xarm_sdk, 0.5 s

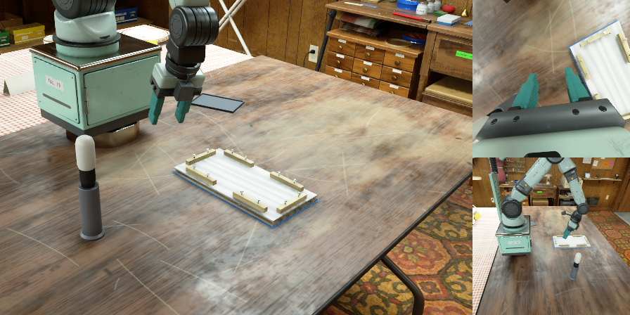R 342 -82 183, -37 2 -93, 33 94 -11, 50. Camera 1155 -823 655, -57 68 -46, 75 66 5
arm.set_servo_cartesian([342.3, -82.4, 183.2, -173.3, -20.4, 158.2])
arm.set_gripper_position(454)

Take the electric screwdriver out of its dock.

arm.set_servo_cartesian([350.7, -195.3, 226.8, -175.5, -8.2, 148.9])
arm.set_gripper_position(535)
